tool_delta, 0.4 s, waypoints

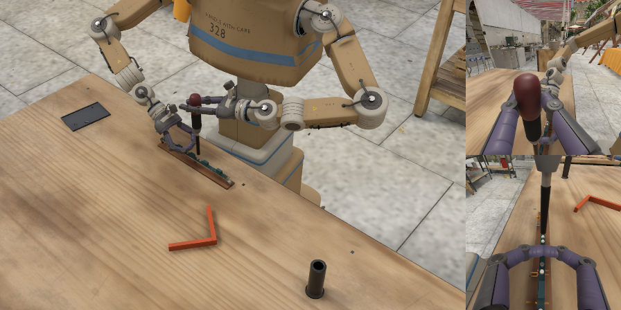R -145 1122 1269, 65 50 -58, -67 0 -75, 0, tips 0 -6 129, 0 4 130. L -127 932 1272, -90 9 43, 43 -3 90, 8, tips 0 -11 149, 0 -36 157. Base. Camera 1178, -1 67 74, 100 1 0

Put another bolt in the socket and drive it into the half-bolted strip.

R500500500500500500500t500501499i500497498 L501502501500498501492t512454460i488557486 B500500500
